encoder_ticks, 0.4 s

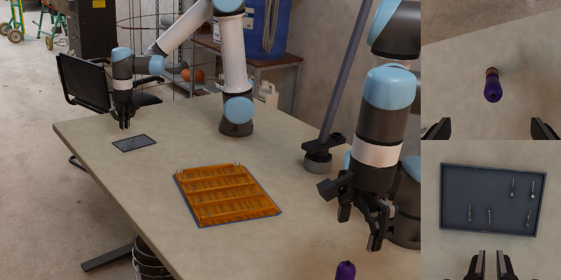R joints -35 9 125 135 90 44, 504 -569 828, 0 0 -100, 98 18 0, 13. L joints -34 0 97 98 90 -49, 543 581 1056, 1 0 -100, -26 -97 0, 85. Camera 1157 989 1547, -51 -75 -43, -83 55 4
1644,2155,3472,3582,3072,2547,13,1665,2049,3157,3160,3072,1495,85

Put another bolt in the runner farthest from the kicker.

1686,2151,3517,3678,3131,2581,13,1665,2051,3155,3157,3073,1495,85
